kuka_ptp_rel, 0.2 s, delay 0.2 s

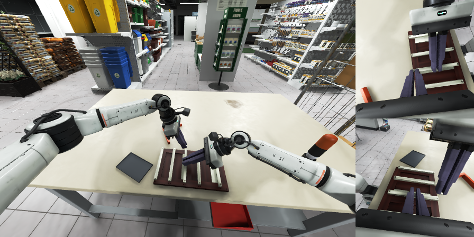R joints 55 39 -72 93 -80 50 -53, 471 -7 38, 2 75 -66, 100 -3 1, 7. L joints 80 18 -87 69 -85 70 -44, 548 2 62, 0 -37 -93, -100 4 -1, 6. Torso joints 312. Base. Head 4 38. Camera 155 6 534, 79 6 -61, 7 -100 0

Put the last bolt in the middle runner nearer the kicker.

R: PTP_REL {A1 -0.02, A2 0.03, A3 0.02, A4 0.00, A5 0.04, A6 0.00, A7 -0.05}
R: GRIP(8.6)
L: PTP_REL {A1 -0.48, A2 0.03, A3 -0.01, A4 -0.13, A5 -0.03, A6 -0.55, A7 -0.23}
L: GRIP(0.1)
